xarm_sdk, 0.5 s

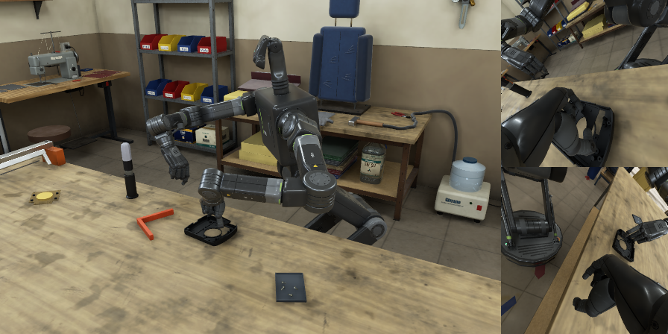R 472 5 68, 13 -16 -98, -62 75 -21, 26, tips 15 19 124, 15 75 125, 6 44 74, -10 41 66, -21 39 59. L 365 327 37, -6 -1 -100, 7 100 -1, 25, tips 16 -20 107, 17 -74 108, 6 -45 63, -10 -43 56, -22 -41 51. Base. Camera 549 1509 734, -22 -90 -39, -97 24 -2
right.set_servo_cartesian([471.6, 4.8, 67.7, -167.8, -0.2, -140.4])
right.set_gripper_position(230)
right.move_thumb(15.2, 18.5, 124.5)
right.move_index(15.4, 75.0, 125.2)
right.move_middle(5.8, 43.9, 74.4)
right.move_ring(-10.3, 40.5, 66.4)
right.move_little(-21.5, 39.0, 59.3)
left.set_servo_cartesian([365.3, 327.2, 37.2, -179.4, -3.4, 175.7])
left.set_gripper_position(221)
left.move_thumb(16.3, -19.6, 106.8)
left.move_index(16.7, -74.1, 107.8)
left.move_middle(6.4, -44.8, 63.0)
left.move_ring(-10.1, -42.8, 55.5)
left.move_little(-21.5, -41.5, 50.7)
base.move(0.0, 0.0, 0.0)

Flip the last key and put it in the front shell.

right.set_servo_cartesian([471.8, 4.7, 67.6, -167.9, -0.2, -140.4])
right.set_gripper_position(228)
right.move_thumb(15.3, 18.5, 124.5)
right.move_index(15.4, 75.0, 125.5)
right.move_middle(5.8, 43.9, 74.6)
right.move_ring(-10.4, 40.6, 66.5)
right.move_little(-21.3, 38.9, 58.7)
left.set_servo_cartesian([364.9, 328.9, 14.7, -180.8, -7.3, 177.4])
left.set_gripper_position(85)
left.move_thumb(17.0, -34.7, 101.8)
left.move_index(18.6, -60.1, 101.7)
left.move_middle(6.4, -44.8, 62.7)
left.move_ring(-10.0, -42.7, 55.5)
left.move_little(-21.8, -41.5, 50.6)
base.move(-0.1, 0.0, 0.0)
